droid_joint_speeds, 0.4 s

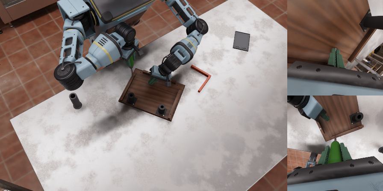R joints 122 39 -76 138 -82 96 -104, 335 -124 947, 5 6 -100, 40 -92 -3, 33. L joints 91 16 -72 95 -95 81 36, 424 -53 790, -27 -42 -87, -51 -70 50, 1. Torso joints 354. Base. Camera 986 -524 1961, -39 29 -88, 59 81 1

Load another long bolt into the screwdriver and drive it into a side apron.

[0.00, 0.00, 0.00, 0.01, 0.00, 0.00, 0.01, 1.00, 0.05, -0.03, 0.04, 0.04, 0.10, 0.07, -0.01, 1.00, 0.001, 0.000, 0.000, 0.000]
